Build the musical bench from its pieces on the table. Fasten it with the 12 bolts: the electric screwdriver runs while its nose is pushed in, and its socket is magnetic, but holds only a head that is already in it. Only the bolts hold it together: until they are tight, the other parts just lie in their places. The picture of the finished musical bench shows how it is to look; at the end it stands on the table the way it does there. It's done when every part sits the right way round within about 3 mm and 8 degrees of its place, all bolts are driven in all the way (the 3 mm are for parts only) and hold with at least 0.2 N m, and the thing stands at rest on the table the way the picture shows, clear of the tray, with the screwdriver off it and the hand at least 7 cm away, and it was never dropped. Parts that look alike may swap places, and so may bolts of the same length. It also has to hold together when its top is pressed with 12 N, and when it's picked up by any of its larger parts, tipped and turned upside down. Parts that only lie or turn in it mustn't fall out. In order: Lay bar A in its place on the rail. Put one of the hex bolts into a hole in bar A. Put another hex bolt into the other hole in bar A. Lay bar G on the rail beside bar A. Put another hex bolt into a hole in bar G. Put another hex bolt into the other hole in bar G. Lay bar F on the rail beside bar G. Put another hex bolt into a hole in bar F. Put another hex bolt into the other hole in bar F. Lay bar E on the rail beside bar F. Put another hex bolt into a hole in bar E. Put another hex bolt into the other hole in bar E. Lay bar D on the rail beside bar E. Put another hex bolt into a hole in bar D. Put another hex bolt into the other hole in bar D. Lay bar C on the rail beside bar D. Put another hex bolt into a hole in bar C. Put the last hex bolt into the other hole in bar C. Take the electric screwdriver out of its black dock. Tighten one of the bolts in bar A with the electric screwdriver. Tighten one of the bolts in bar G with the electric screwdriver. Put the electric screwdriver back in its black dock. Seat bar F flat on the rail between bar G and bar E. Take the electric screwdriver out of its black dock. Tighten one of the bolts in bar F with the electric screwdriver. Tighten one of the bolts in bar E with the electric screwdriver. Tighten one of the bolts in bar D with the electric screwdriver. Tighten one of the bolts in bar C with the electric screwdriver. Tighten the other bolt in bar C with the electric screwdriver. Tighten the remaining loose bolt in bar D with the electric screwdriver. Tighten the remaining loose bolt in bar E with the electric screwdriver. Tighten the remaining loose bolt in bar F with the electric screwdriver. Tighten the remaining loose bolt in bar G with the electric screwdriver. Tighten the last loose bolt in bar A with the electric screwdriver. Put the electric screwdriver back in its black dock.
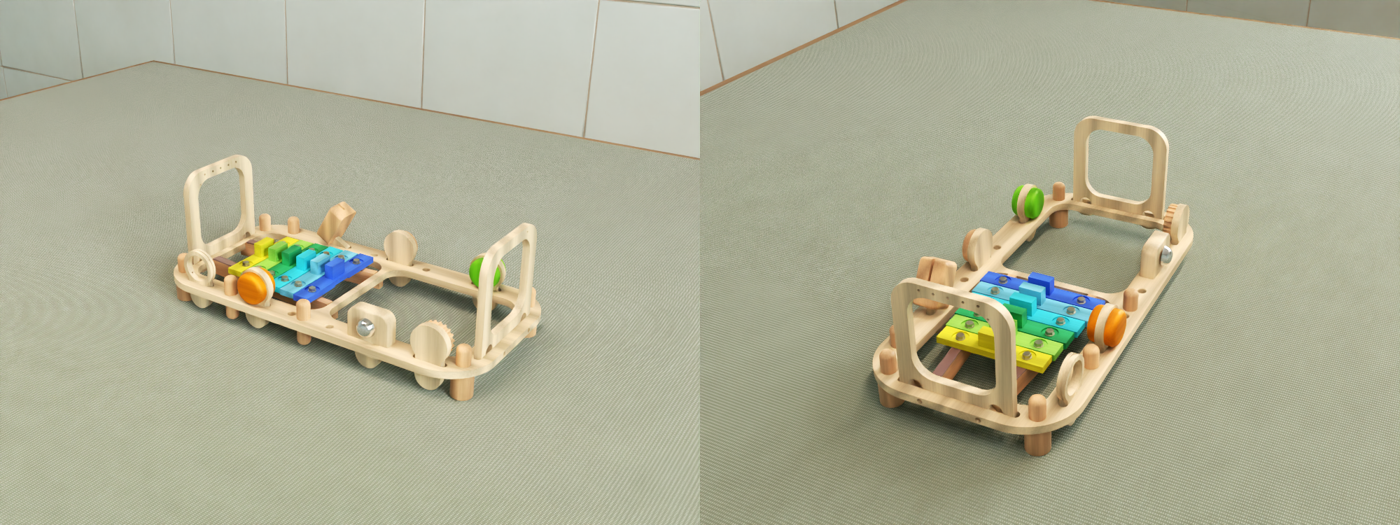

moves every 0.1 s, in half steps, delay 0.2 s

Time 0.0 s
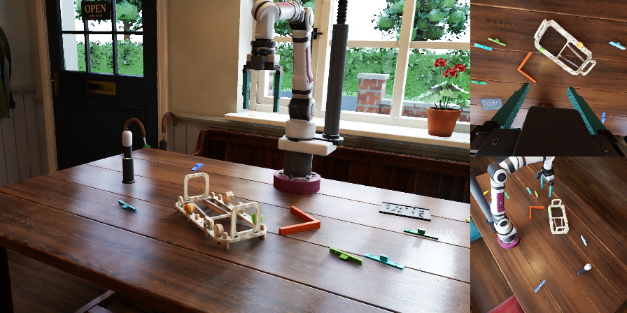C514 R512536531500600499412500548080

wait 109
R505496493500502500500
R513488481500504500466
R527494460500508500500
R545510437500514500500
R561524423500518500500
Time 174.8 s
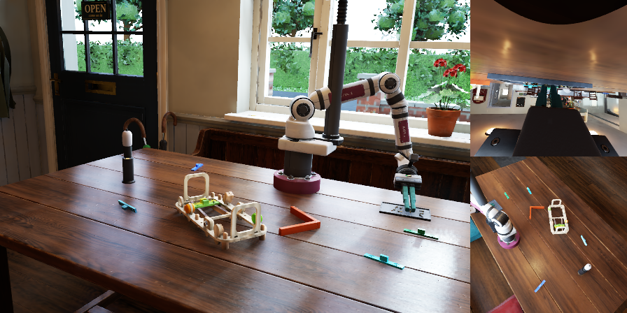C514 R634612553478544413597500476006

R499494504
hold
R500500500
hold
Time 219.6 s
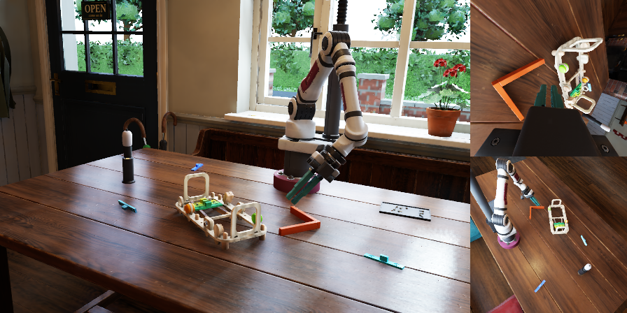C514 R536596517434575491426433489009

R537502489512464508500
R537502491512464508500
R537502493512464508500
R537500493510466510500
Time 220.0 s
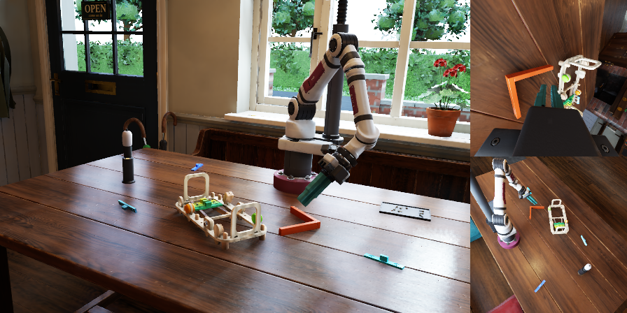C514 R544597515433572481437431464009

R541500490510466510500
R541502492512464510500
R542502494512464510500
R542502494510466510500
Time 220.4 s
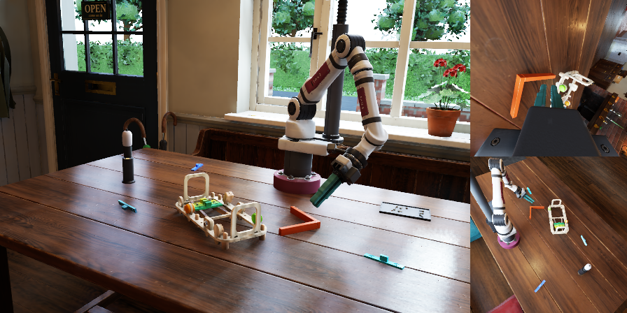C514 R551597514434569471451431447009

R542504496510466510500
R544504498510464512500
R545504500508464513500
R545502502508464513500
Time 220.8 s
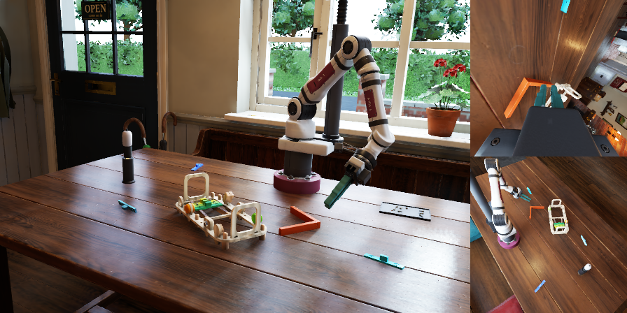C514 R560597513437567459473433431009

R547502501510464512500
R547502503510466512500
R548504505508466513500
R550504505508464513500
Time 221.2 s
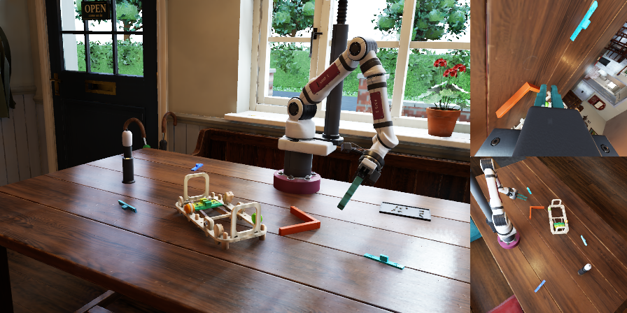C514 R571598513444564447502437422009

R548504507508464513500
R549504509507466513500
R549504509507466513500
R551504511507464513500
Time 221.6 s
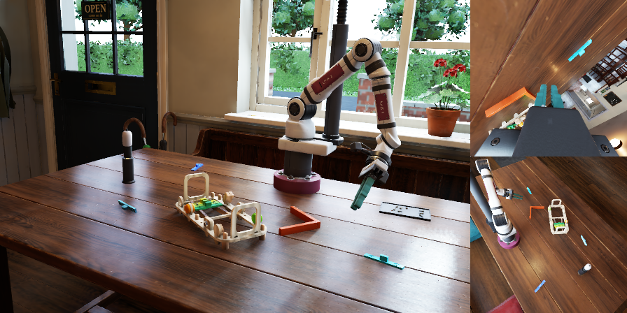C514 R581599515453562437528443423009

R551504513507464513500
R550506515507464515500
R550506519505464515500
R551506521505466513500
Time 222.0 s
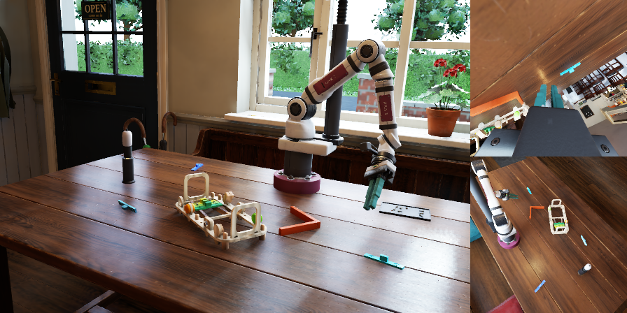C514 R590599517462561430550450430009

R551506521505466513500
R553506523505464515500
R551506525505464515500
R550506527503464516500
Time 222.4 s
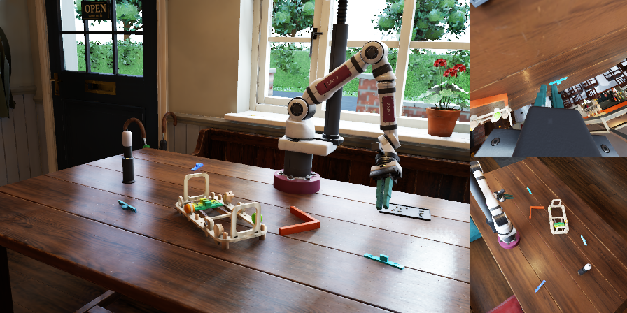C514 R602601522476560423574460446009

R550506527503464516500
R551508531503464514500
R547508534503466514500
R545508536501466516500
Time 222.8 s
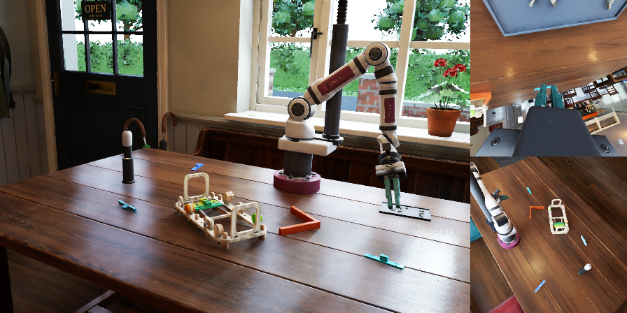C514 R613602528490559420590471467009

R545508536501464516500
R544508539501464514500
R542508541501464514500
R538508542501464514500
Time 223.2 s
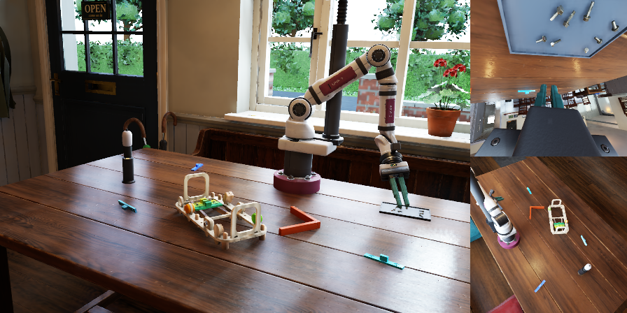C514 R621603535502559419597481488009

R526504530500476510500
R510502512501490504500
hold
hold
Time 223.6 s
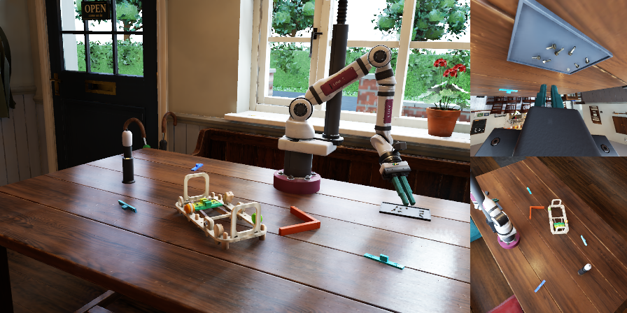C514 R629605543515560421599490511009

hold
hold
R508502509500494502500
R523506526500480508500
R532510541498470513500
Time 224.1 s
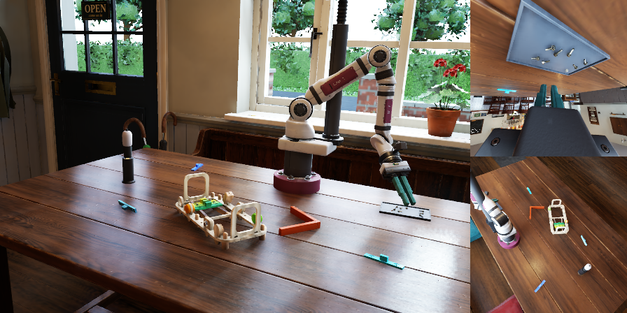C514 R629605543515560422599490512009

R532514543498470513500
R525518534498476511500
R514526520499486506500
R505524507
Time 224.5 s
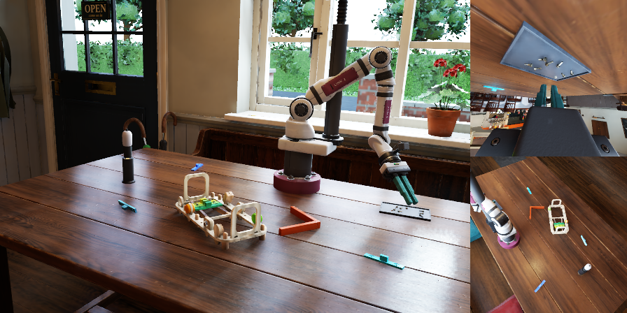C514 R635607551525561425595499530009

hold
R500504500
hold
R500500500
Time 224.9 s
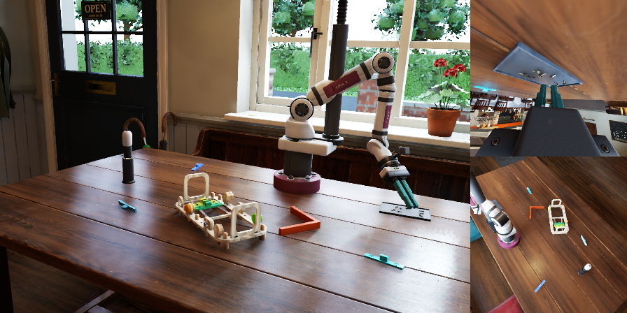C514 R636611552527561425594501534009

hold
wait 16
R506500487496500499500
R514500467491500496500
R515504461491500496500
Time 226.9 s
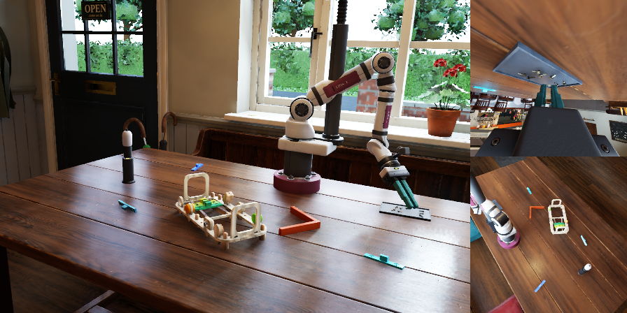C514 R636611552527561425594500534009

R511510470491500496500
R507512480
R503512493
hold
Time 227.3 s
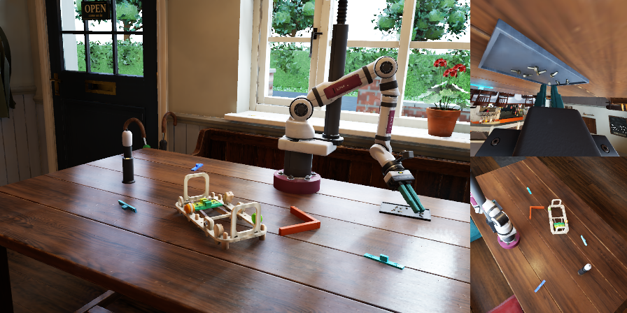C514 R639612545528556422594500534009

R500502500500500500491
R500502500
hold
hold
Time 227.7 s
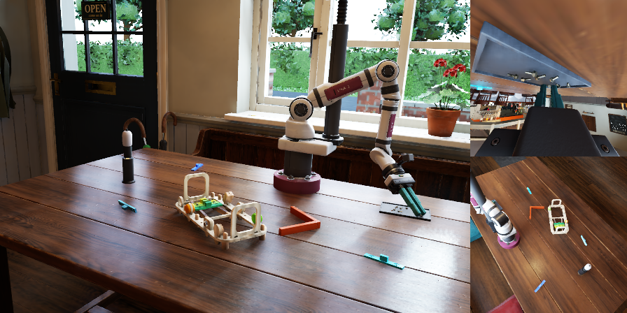C514 R639614544528555421594500534009

hold
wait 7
R498500502
R497494505
R498488509
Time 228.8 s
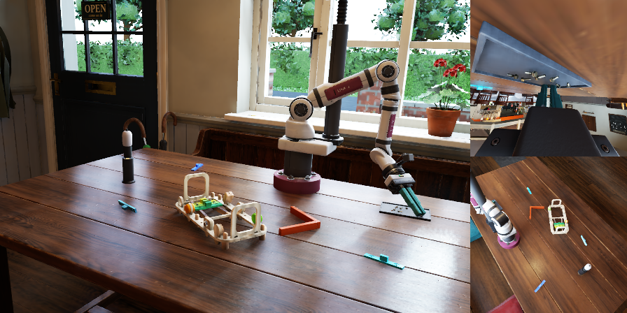C514 R639614544528555421594500534006

R498484511
R498484509
R499490504
hold
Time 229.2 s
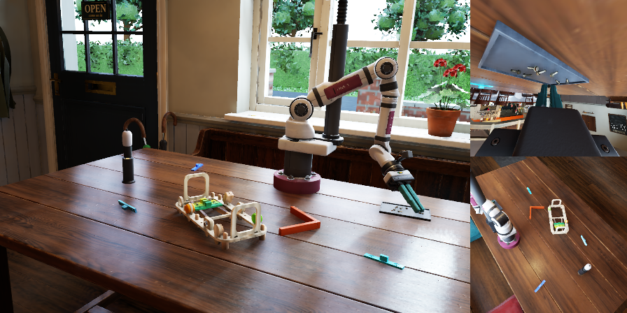C514 R638611546529555422594500534006

hold
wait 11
R500496498
R495482493500504498500
R487472484501512494500
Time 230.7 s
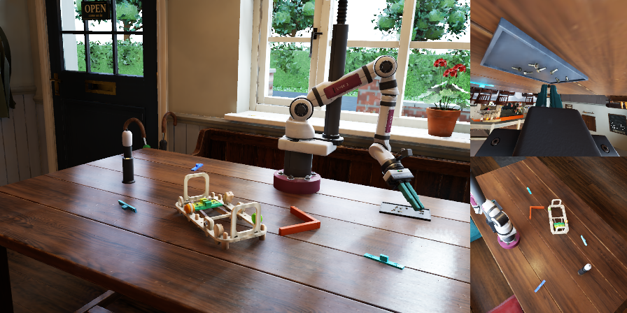C514 R638610547528555421594500534006

R476476470502522489500
R468486457502528487500
R463490452501532484500
R459490453499534484500
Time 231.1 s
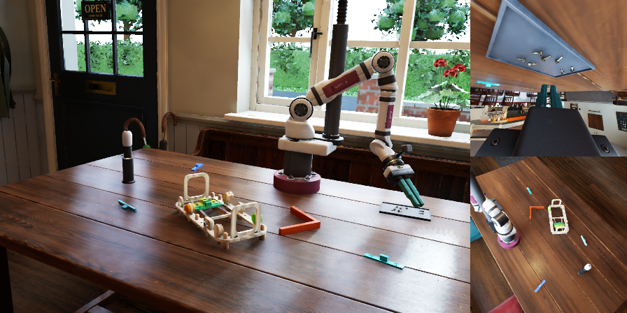C514 R635606542523555419597494524006

R457490455499534484500
R457492457501534484500
R455492458501534482500
R454492460499534482500
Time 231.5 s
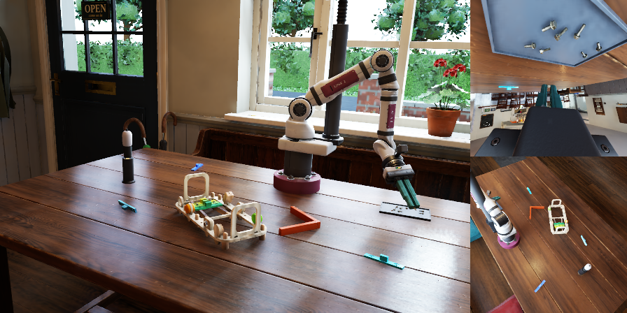C514 R626604532509553416598482500006

R453492464497534484500
R451490466497534484500
R449490467497534482500
R447492467497534482500
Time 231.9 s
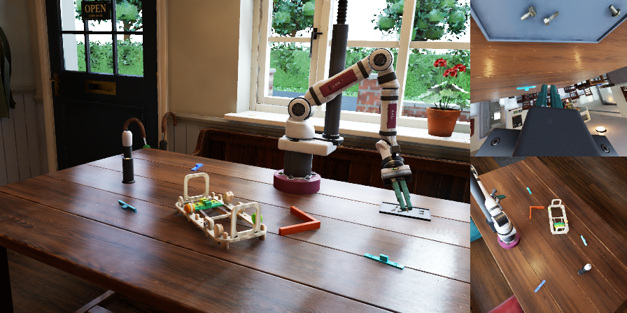C514 R618602525497553415593471479006

R446492472497534482500
R446492473497534482500
R447492475495534485500
R447492477495534485500
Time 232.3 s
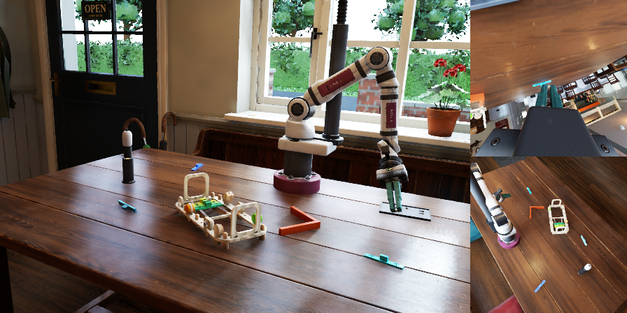C514 R606600517482552417579457456006

R447492479495534483500
R445492480495534483500
R446494482493534485500
R446494484493534485500
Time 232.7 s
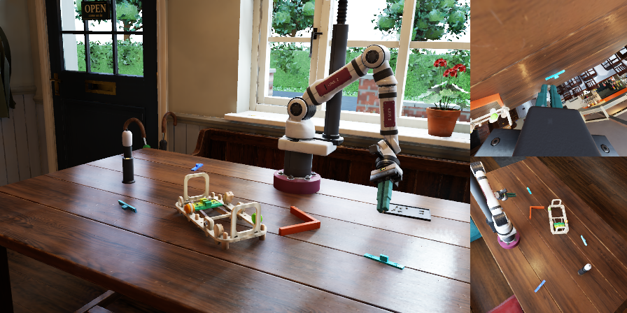C514 R596599513470553421562448441006

R446494486493534483500
R445494488491532483500
R447494490491532485500
R448494492491534485500
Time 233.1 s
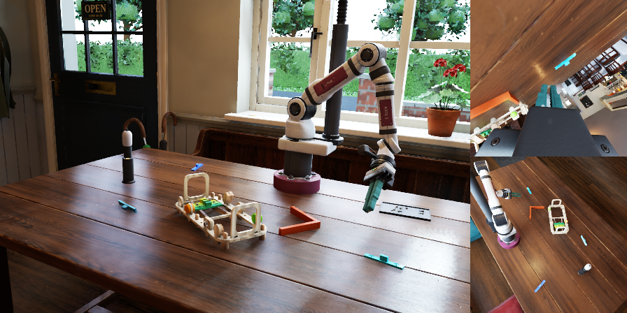C514 R583597509456554428536438431006

R448496492491534485500
R448496494491534485500
R448496495489534486500
R449496497489534486500
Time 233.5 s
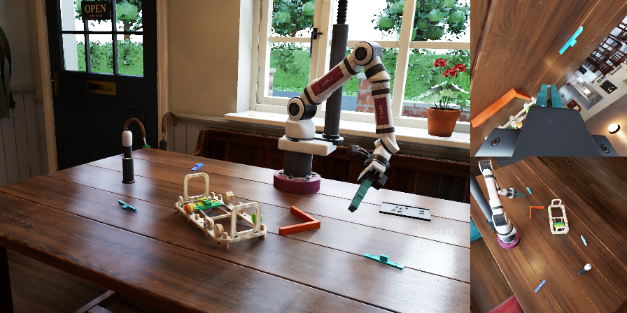C514 R572597507446555437512431429006

R449496499489532486500
R449496501489532486500
R450496503490534488500
R452496505488534488500
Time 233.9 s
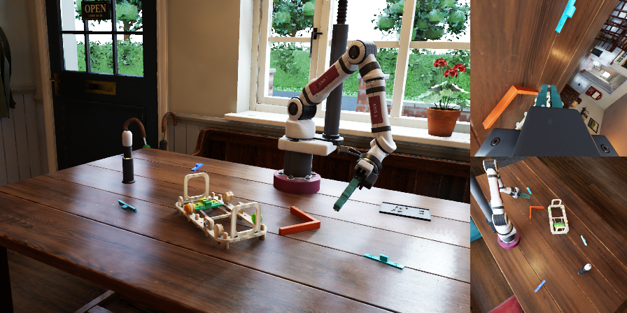C514 R561596506438557447487425435006

R452496507488534488500
R454496507488534488500
R455496508488534488500
R457496508488532490500
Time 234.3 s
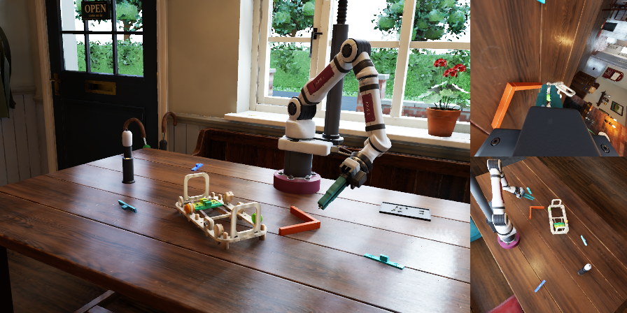C514 R551595507431560459465423447006

R457498508486532490500
R457498508486534490500
R457498510486534488500
R457498512486534488500
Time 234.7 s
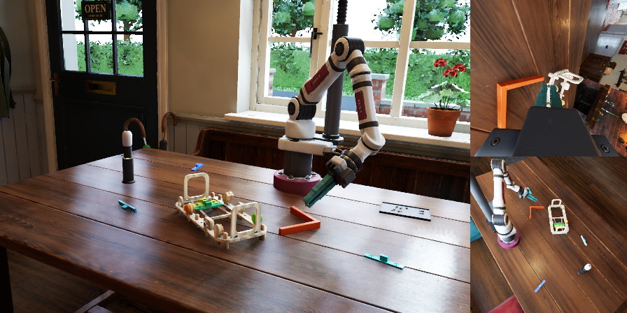C514 R543594508428562468450422463006

R459498512486534490500
R462496513486534492500
R462496513486534492500
R460496514486534492500
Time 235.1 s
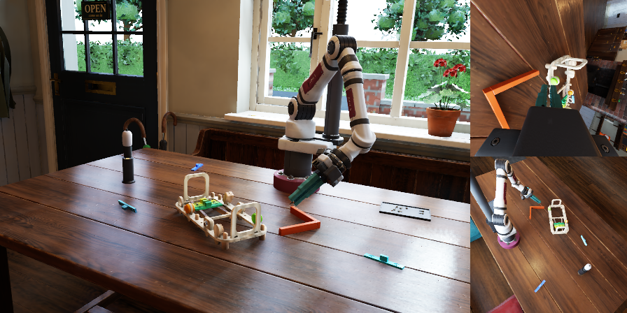C514 R533594511427565482436424489006

R462498515486532492500
R463498517484532493500
R464500517484534493500
R464500517484534493500
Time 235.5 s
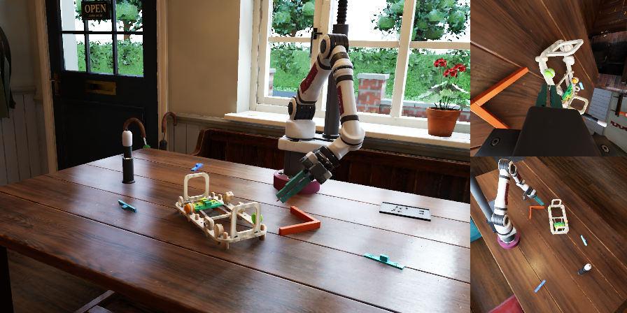C514 R525593513427568492431428510006

R466498516487534494500
R468498516487534494500
R468498516485534495500
R468498516485534495500
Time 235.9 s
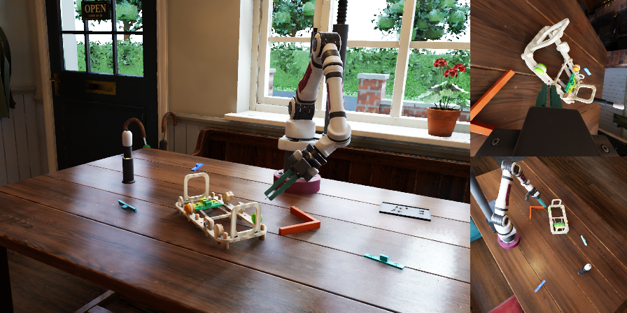C514 R517593517431572503434435537006

R470500516485534495500
R470502516485534495500
R471500518485534497500
R473500517485534497500
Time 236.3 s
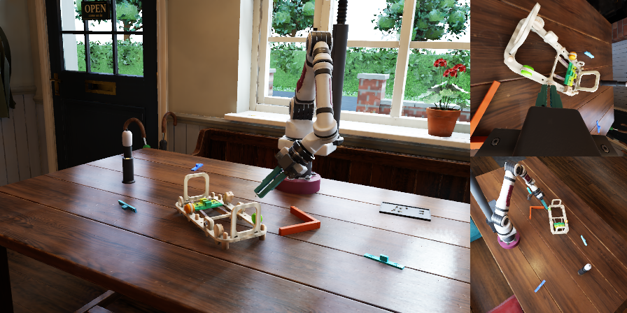C514 R511593520435575511442442557006

R473500517485534497500
R472500515485534497500
R472500515485534497500
R474500515485534497500
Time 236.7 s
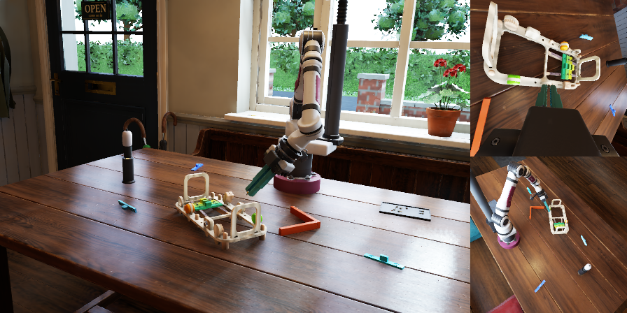C514 R504593524442579519460452578006

R477498517486534499500
R477498519486534499500
R475498517487534498500
R474498515487534498500
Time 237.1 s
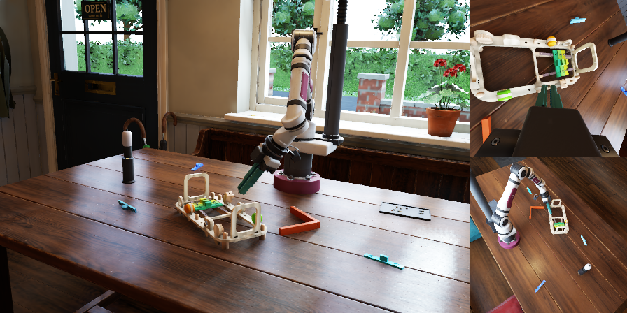C514 R499593527449583523478461589006

R474498515486534499500
R475496517486534499500
R476498515486536499500
R476500515486536499500
